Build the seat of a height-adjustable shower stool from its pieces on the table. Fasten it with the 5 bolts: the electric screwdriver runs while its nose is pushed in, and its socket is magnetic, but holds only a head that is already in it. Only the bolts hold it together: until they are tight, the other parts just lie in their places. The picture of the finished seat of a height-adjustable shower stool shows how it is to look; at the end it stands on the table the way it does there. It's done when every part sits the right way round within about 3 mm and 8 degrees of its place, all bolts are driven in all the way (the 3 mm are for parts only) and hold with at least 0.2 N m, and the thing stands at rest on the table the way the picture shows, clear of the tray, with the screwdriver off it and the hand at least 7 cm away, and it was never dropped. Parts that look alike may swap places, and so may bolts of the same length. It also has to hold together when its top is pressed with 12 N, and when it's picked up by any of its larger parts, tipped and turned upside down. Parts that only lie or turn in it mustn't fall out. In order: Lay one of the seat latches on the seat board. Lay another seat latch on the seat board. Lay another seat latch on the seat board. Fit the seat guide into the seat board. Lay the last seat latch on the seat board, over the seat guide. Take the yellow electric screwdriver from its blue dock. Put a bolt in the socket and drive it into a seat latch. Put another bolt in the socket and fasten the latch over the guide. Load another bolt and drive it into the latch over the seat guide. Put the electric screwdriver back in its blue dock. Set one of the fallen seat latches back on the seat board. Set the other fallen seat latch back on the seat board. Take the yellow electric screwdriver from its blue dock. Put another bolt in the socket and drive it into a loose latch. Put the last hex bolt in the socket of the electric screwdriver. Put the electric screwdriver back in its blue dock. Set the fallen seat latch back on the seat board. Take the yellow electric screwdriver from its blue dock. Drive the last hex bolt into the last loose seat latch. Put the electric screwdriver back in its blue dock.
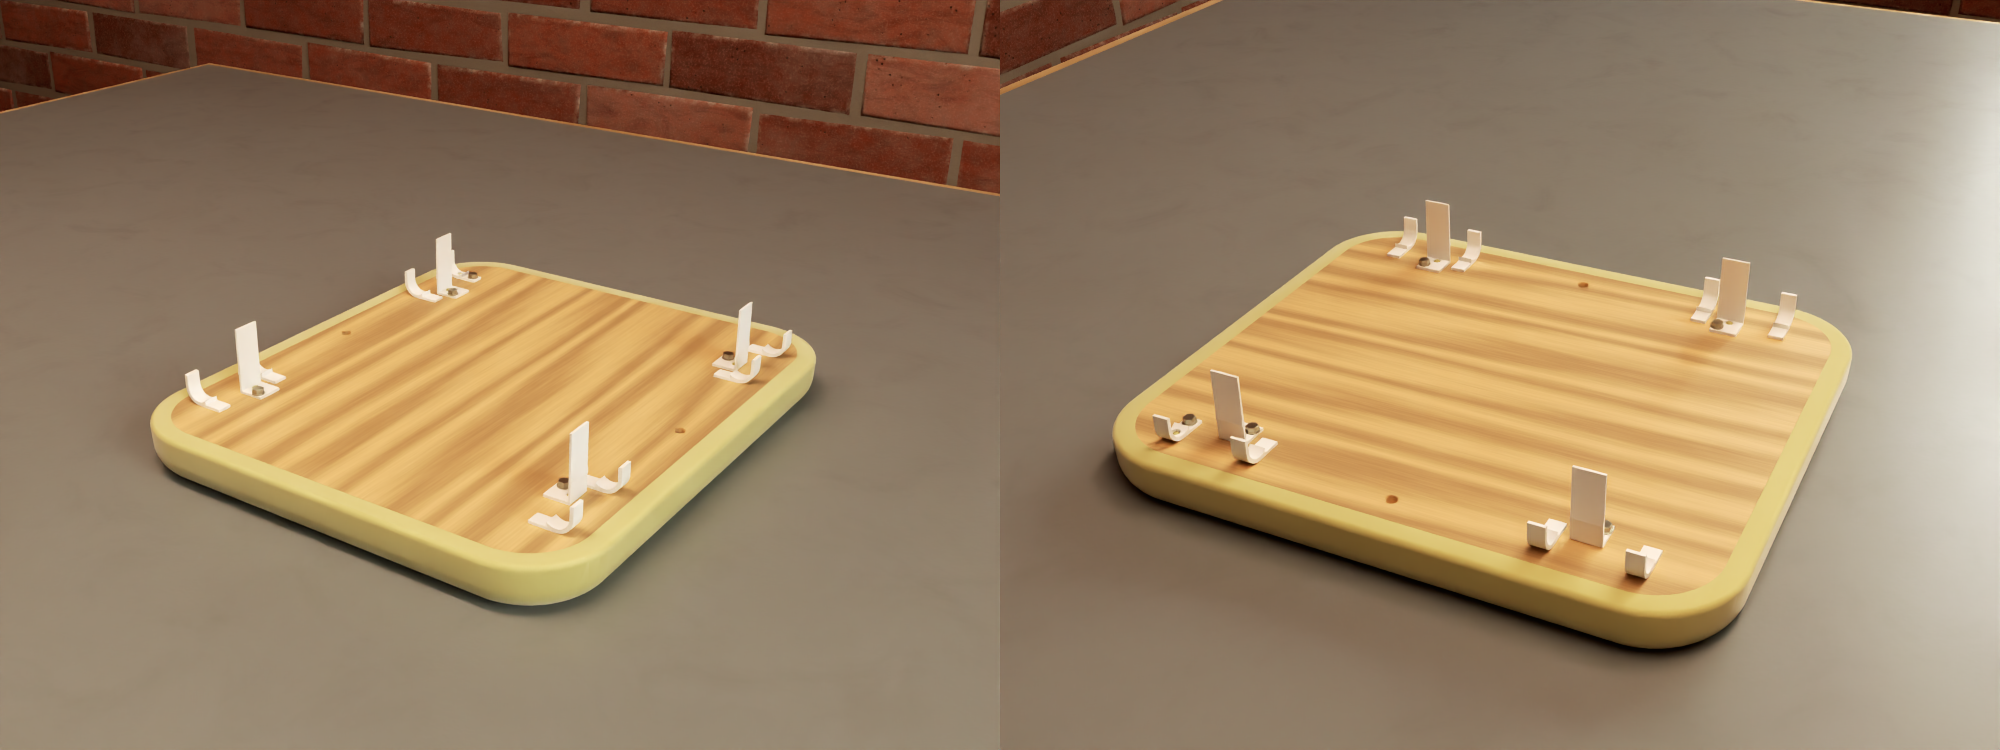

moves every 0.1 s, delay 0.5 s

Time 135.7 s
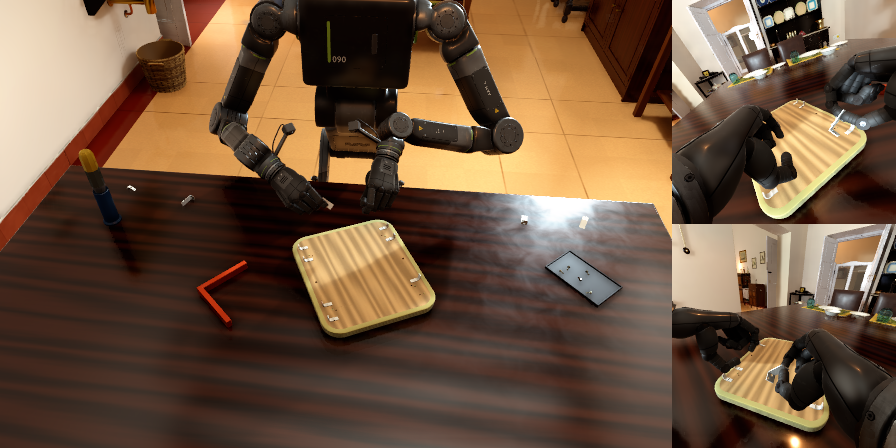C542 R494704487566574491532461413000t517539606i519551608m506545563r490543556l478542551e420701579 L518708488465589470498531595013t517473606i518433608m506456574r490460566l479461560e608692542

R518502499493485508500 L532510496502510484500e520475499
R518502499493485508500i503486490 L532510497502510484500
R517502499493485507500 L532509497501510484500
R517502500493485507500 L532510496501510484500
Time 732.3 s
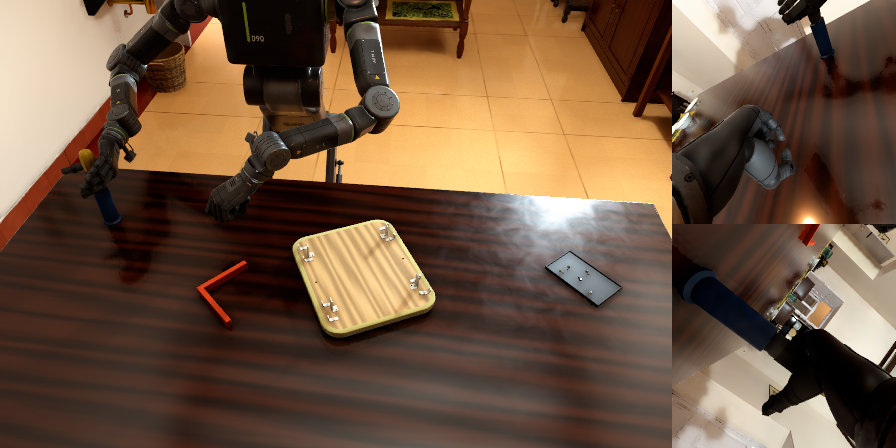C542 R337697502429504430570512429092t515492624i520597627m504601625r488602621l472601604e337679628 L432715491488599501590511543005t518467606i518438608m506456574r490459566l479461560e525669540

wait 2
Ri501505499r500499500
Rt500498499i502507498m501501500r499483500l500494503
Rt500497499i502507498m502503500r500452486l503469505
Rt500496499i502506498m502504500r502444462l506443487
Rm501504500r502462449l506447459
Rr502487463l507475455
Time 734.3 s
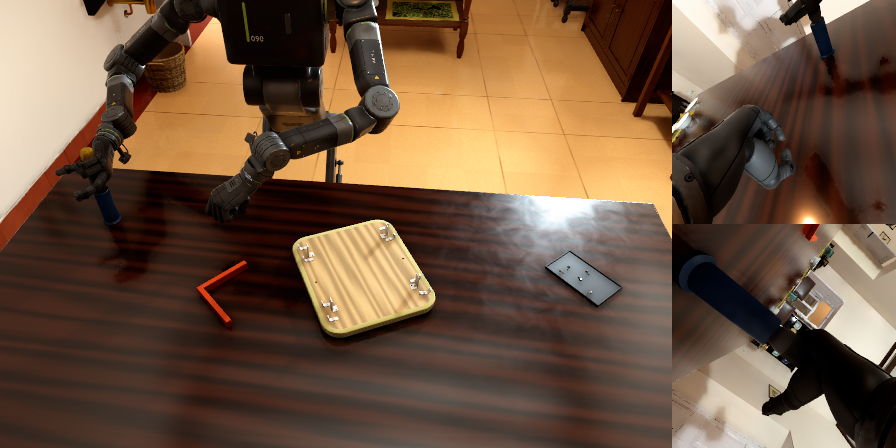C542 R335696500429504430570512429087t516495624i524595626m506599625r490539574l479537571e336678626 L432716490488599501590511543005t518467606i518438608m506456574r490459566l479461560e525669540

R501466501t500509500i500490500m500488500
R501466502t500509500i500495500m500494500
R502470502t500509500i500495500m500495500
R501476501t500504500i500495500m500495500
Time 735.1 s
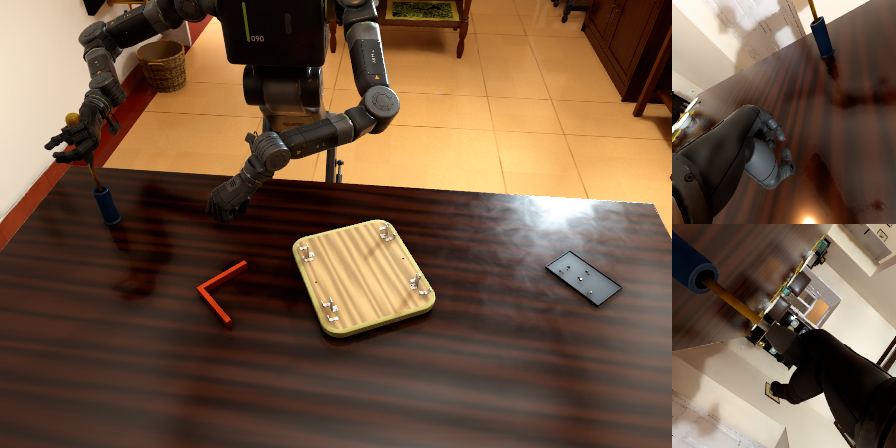C542 R335671500429504430570512429029t515524625i524568625m506569625r490539574l479537571e325658622 L432716490488599501590511543005t518467606i518438608m506456574r490459566l479461560e525669540

Rt503520490i499489496m499490496
Rt503519489i499488495m500491496
Rt502516492i499488496m500493498l500502489
Rt502513494
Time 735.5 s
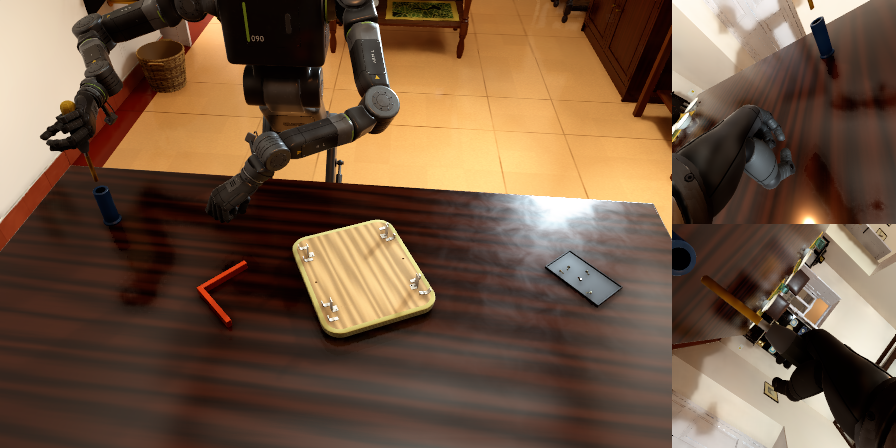C542 R335665500429504430570511429018t515532624i523564625m507565625r490539574l479537571e323653622 L432716490488599501590511543005t518467606i518438608m506456574r490459566l479461560e525669540

Rt502515492i497487495m499493497
Rt502515493i497487496m500494498
Rt501512494i497488496
R502497502t501510496i498489496m500497499
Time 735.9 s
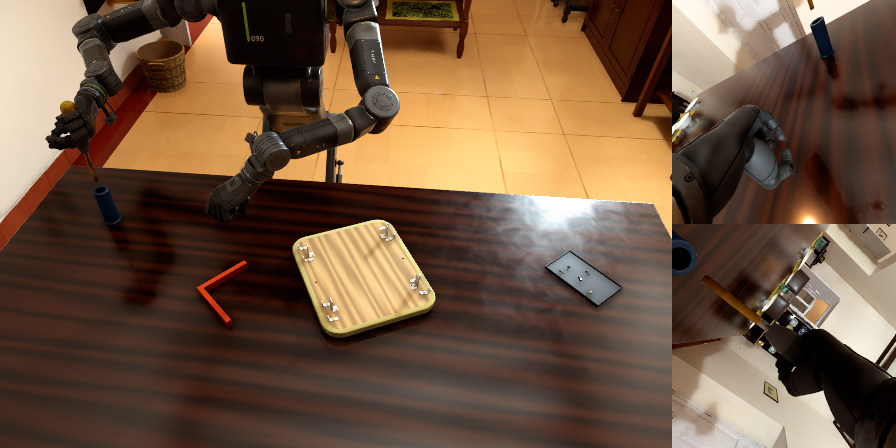C542 R335665500429503430570511429000t517550617i523556623m506552620r490539574l479537571e323654622 L432716490488599501590511543005t518467606i518438608m506456574r490459566l479461560e525669540

Rt502516491i497486494m499493497
Rt503524485i496481491m499489494
hold
Rt504523486
Ri495481491m500494497
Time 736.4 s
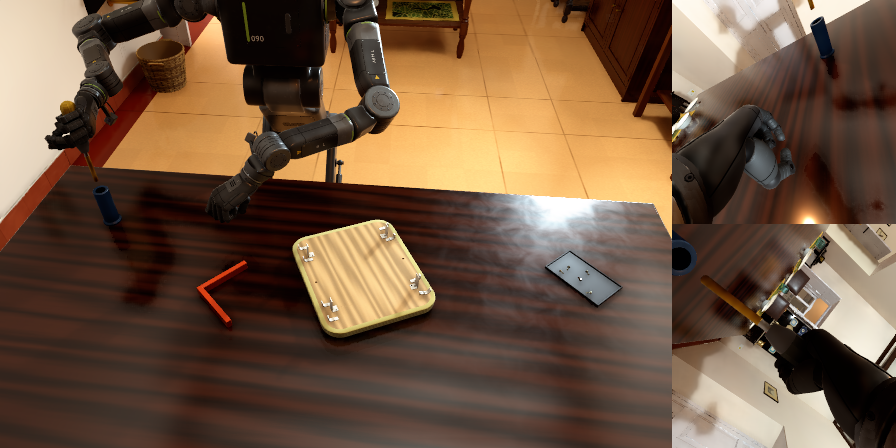C542 R335665500429503430570511429000t517551619i524556624m506550621r490539574l479537571e323654622 L432716490488599501590511543005t518467606i518438608m506456574r490459566l479461560e525669540

hold
Rt504521486i496480491
Ri498478490
R501498501501500499500
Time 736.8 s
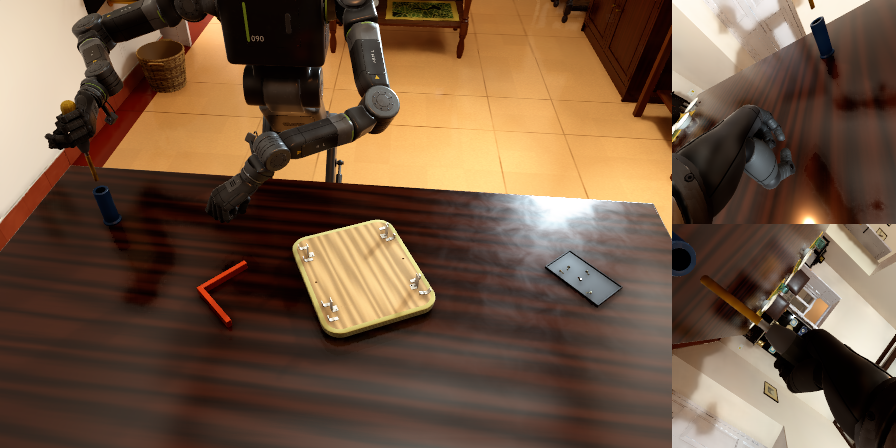C542 R335665500429504430570511429000t517553618i525555624m505545619r490539574l479537571e323653622 L432716490488599501590511543005t518467606i518438608m506456574r490459566l479461560e525669540

hold
Rt505522486
Ri495481491m500496498
Rt505520487
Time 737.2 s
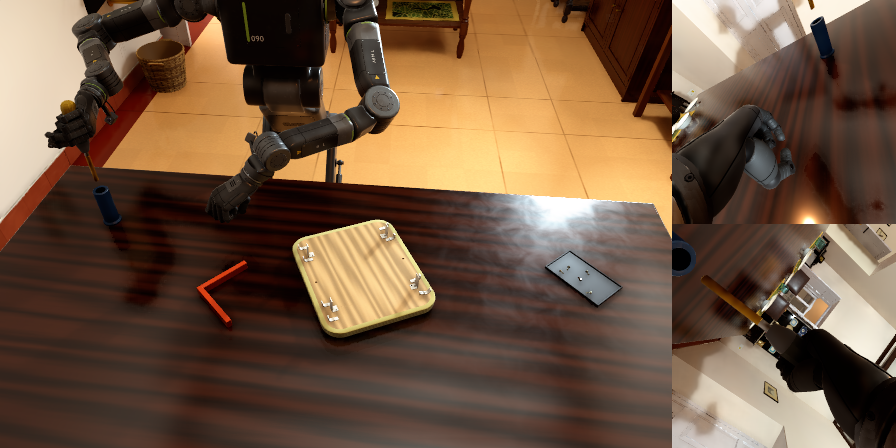C542 R335665500429503430570511429000t515554618i521557625m505542617r490539574l479537571e323653622 L432716490488599501590511543005t518467606i518438608m506456574r490459566l479461560e525669540

hold
Rm500496498
Ri494481491
hold
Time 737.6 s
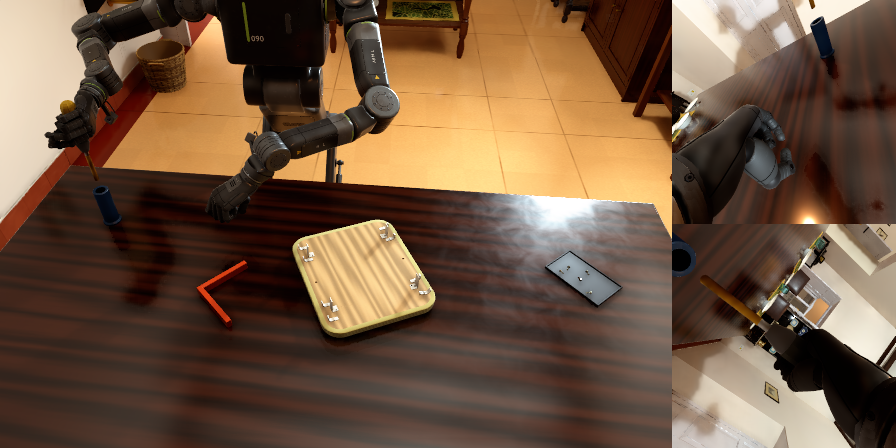C542 R335665500429504430570511429000t515556617i524553624m505542617r490539574l479537571e323653622 L432716490488599501590511543005t518467606i518438608m506456574r490459566l479461560e525669540

Rt505520487
Ri495484492m500496498
hold
hold
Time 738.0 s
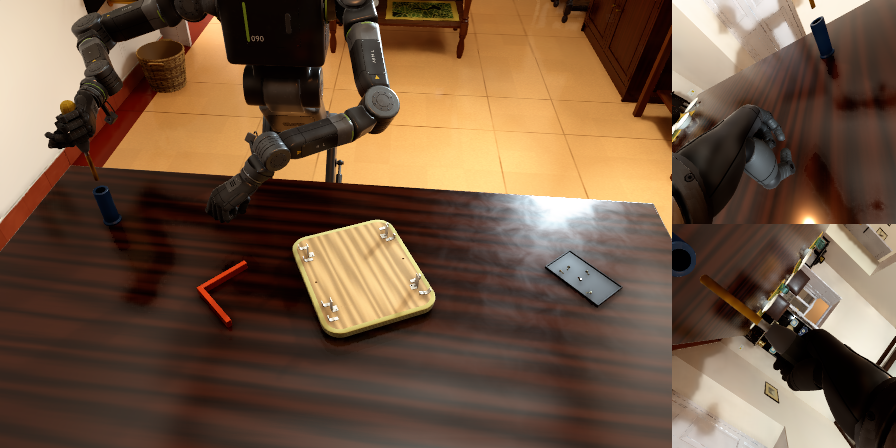C542 R335665500429504430570512429000t516556617i524552624m505541617r490539574l479537571e323653622 L432716490488599501590511543005t518467606i518438608m506456574r490459566l479461560e525669540

Rt506519487i496483491
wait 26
B500502500
Rt506519488 B502508500
B504518500
B506529499
B508539499
B510547499
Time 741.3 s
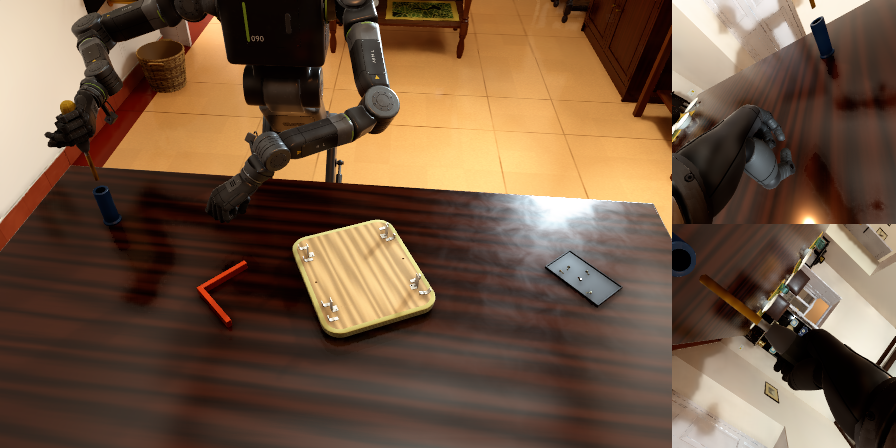C542 R335665500429504430570512429000t515557617i523550623m505541617r490539574l479537571e323653622 L432716490488599501590511543005t518467606i518438608m506456574r490459566l479461560e525669540

B511553499
Ri495483491 B512560499
B513563499
Ri495483491 B513565499
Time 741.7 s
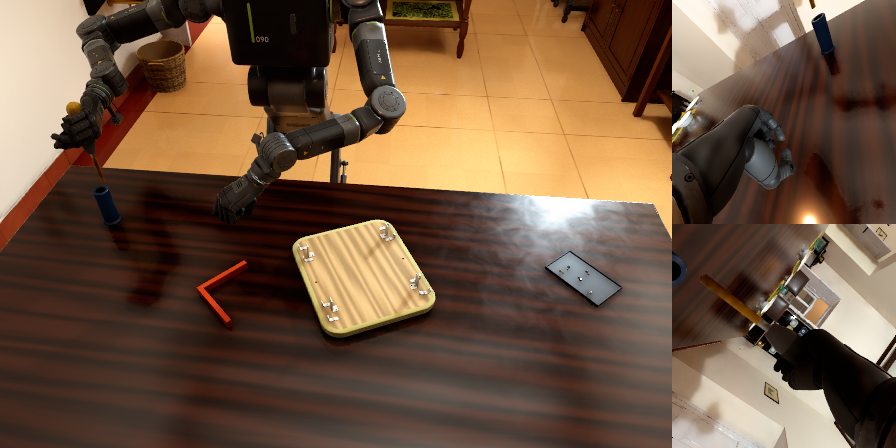C542 R341665499429504430570511429000t515558617i523550623m505541617r490539574l479537571e330653619 L438715489488599501590510543005t518467606i518438608m506456574r490459566l479461560e533669538

B514567499
R500498501 B514567499
B513563498
B512560498
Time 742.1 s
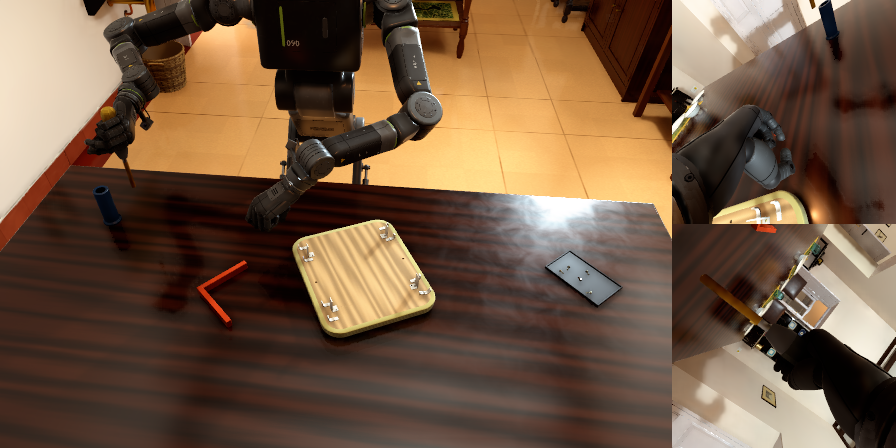C542 R364665492428504430570511429000t515558617i524550623m505541617r490539574l479537571e352653613 L460716482488599501590511542005t518467606i518438608m506456574r490459566l479461560e554669531

B511553499
B510546500
B508537500
Rt506518488 B506530499
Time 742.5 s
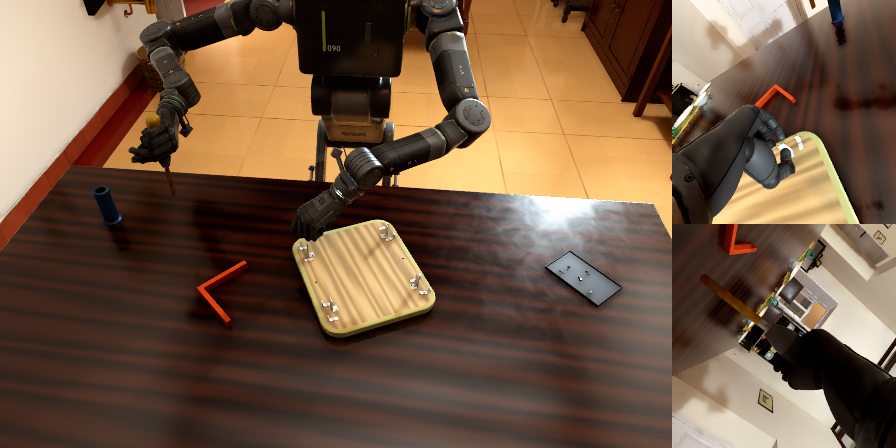C542 R391665484428504431569512429000t515558617i523550623m505541618r490539574l479537571e380653605 L488715473488599501590511542005t518467606i518438608m506456574r490459566l479461560e582669522

B504520499
B502509500
hold
hold
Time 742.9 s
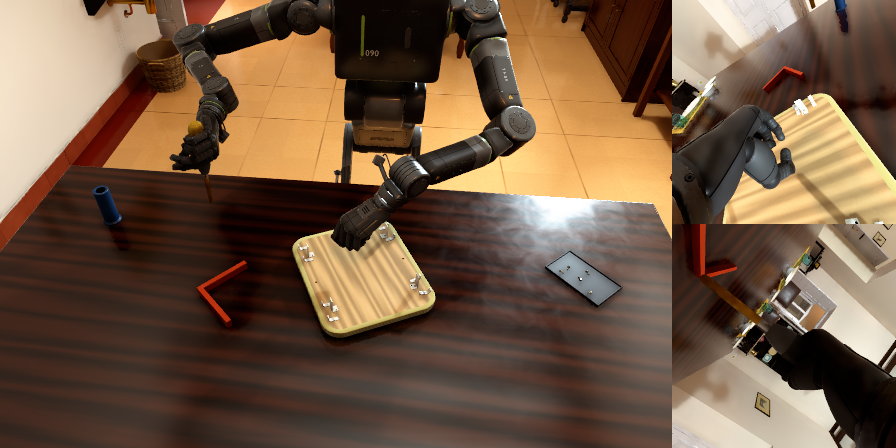C542 R414664477428504431569512429000t515558617i523550623m505541618r490539574l479537571e403653598 L511715466487599501590511542005t518467606i518438608m506456574r490459566l479461560e604669514

hold
hold
hold
hold
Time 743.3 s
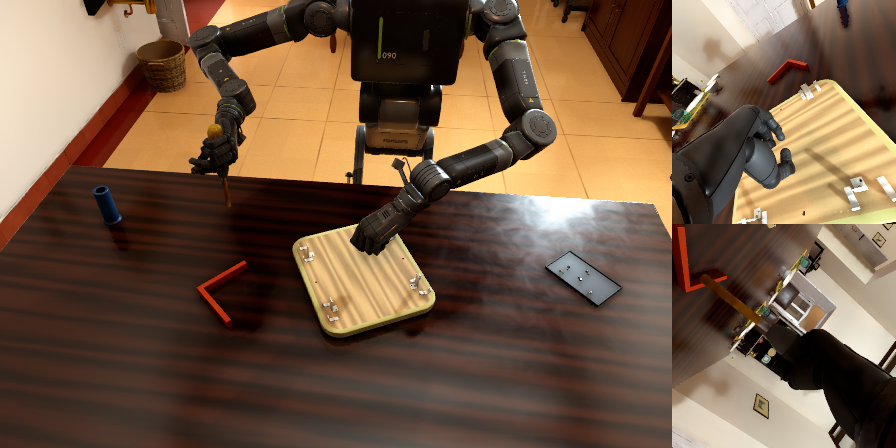C542 R423664474428504431569512428000t515558617i523550623m505541618r490539574l479537571e412653596 L520715463487599501590511542005t518467606i518438608m506456574r490459566l479461560e613669511

hold
hold
hold
hold
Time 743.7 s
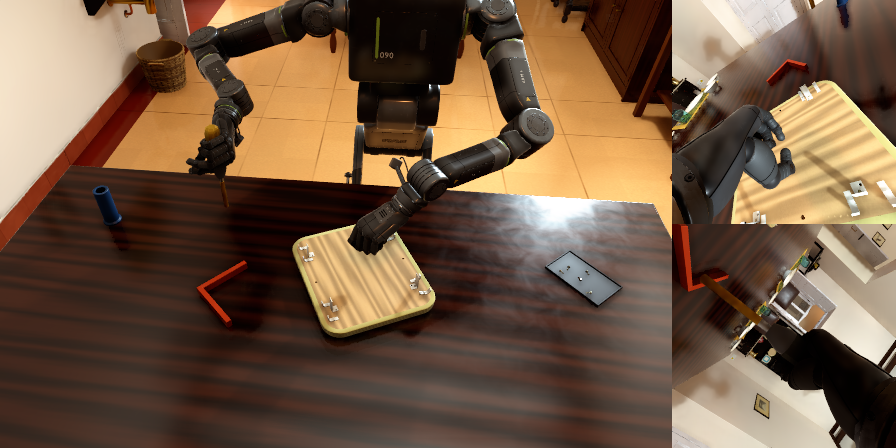C542 R422665474428504431569511428000t515558617i523550623m505541618r490539574l479537571e411653596 L518716463488599501590511542005t518467606i518438608m506456574r490459566l479461560e613669511

hold
hold
hold
Rt507518488
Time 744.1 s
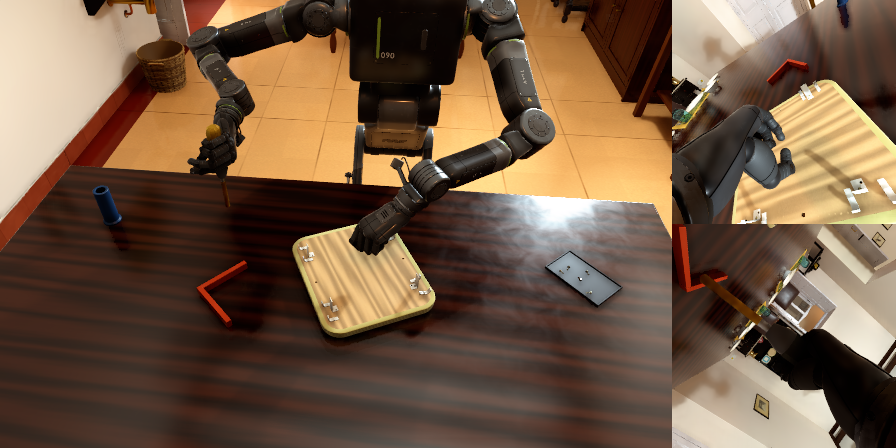C542 R422665474428504431569511429000t515558617i523550623m505541618r490539574l479537571e411653595 L519716463488599501590511542005t518467606i518438608m506456574r490459566l479461560e613669511

hold
hold
hold
Ri495482491
hold
hold
Ri495482490
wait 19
R502498501i495483491
R510498499501501498500t506514491i496485492m500498499 L511499500500498500500
R522498497502503495500t506512493i496486493m500499500 L525500499500494500500
R535498494503504492500t506510494i496487493 L539500497500491499500
R544499493503505491500t506509495i497487494m500500501 L547500495501490499500
R547500492503506491500m500500501 L550501495501489499500
R548499491504506490500t504508496i494490495 L552502495501488499500
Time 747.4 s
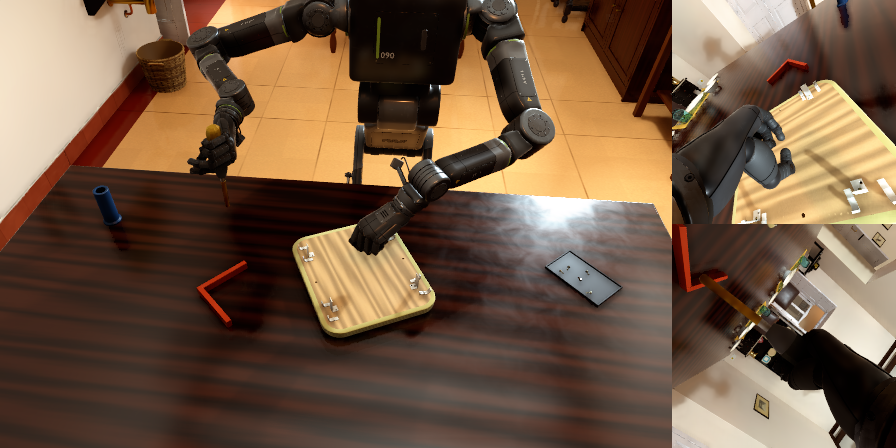C542 R422665474428504431569511428000t515558617i523549623m505541618r490539574l479537571e411653595 L519715463488599501590511542005t518467606i518438608m506456574r490459566l479461560e613669511

R546498490504506490500 L551501495500488499500
R546498490504506490500 L551501495500488499500
R545499491503506490500t508508496i499489495m500502502 L550502496501489499500e531492515
R546499492503506489500 L551502495501488499500
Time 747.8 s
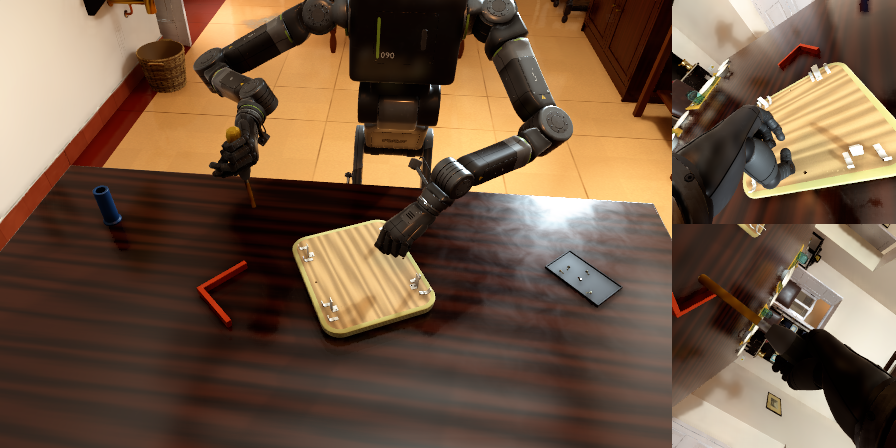C542 R437666471424515436565507424000t517557617i526548623m505542619r490539574l479537571e416664585 L536716461489599500584509553005t518467606i518438608m506456574r490459566l479461560e624670515

R546500493504506489500t508508496 L550502495501488499500
R547499493504506490500 L552502496501488498500
R544499493503506491500 L550501496500489498500
R542498493503506491500 L550500497500489499500
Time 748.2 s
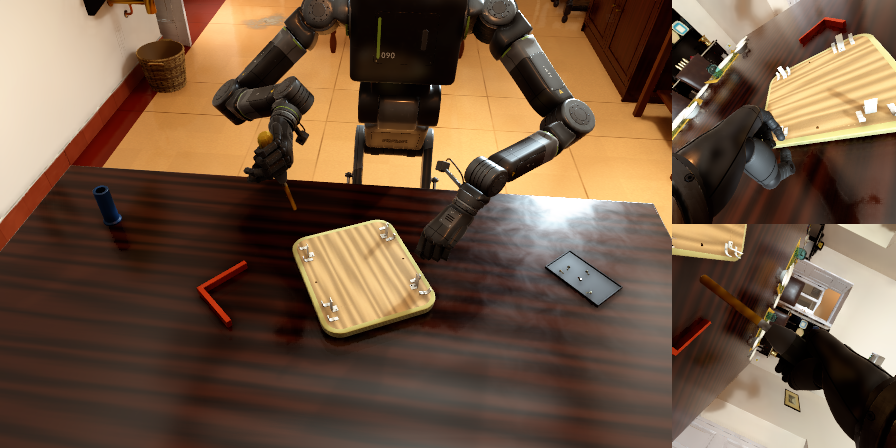C542 R456666467422528445558502419000t513557617i520549623m505540617r490539574l479537571e430677566 L557717459490600498573508568005t518467606i518438608m506456574r490459566l479461560e639669522

R534499495503504492500 L550500496501488499500
R524499496502503494500 L550500496501488499500
R512499498501502496500 L549500495500489499500
Rt506507497 L549499495500489498500
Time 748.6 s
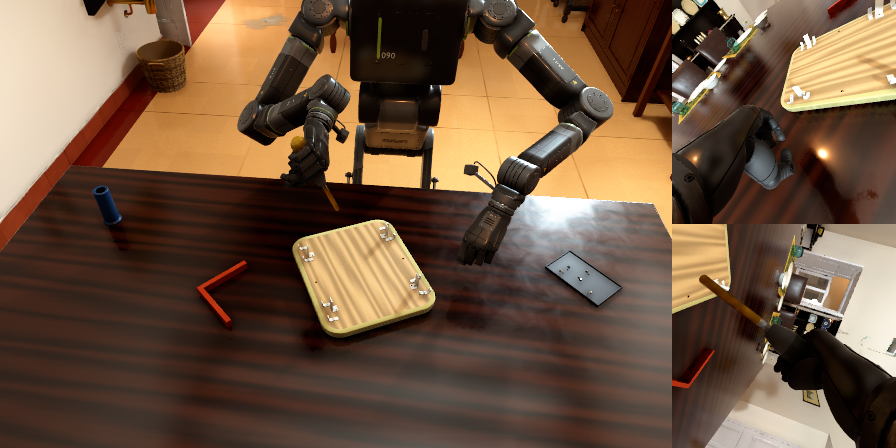C542 R476667464422542453551498414000t515557617i523549623m505541618r490539574l479537571e448684549 L579718457493600498560506579005t518467606i518438608m506456574r490459566l479461560e652666529

L549500495501488498500e514487511
L549499495501488499500i500501500
L548500495500488499500
L548502496500488498500
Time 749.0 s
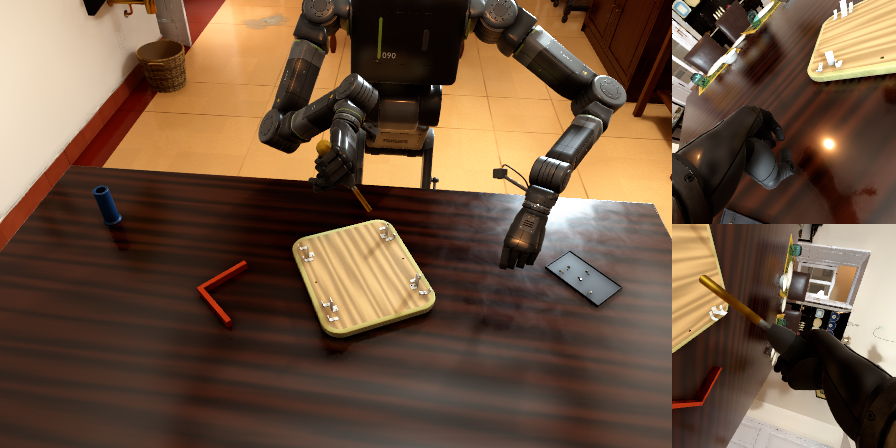C542 R489668461424551459545496411000t515557617i523549623m505541618r490539574l479537571e463684540 L601719455494600498546505589005t518467606i518438608m506456574r490459566l479461560e661662537

L548502495500488498500
L547500495501488499500
L548500495501488499500
L548501496500489498500
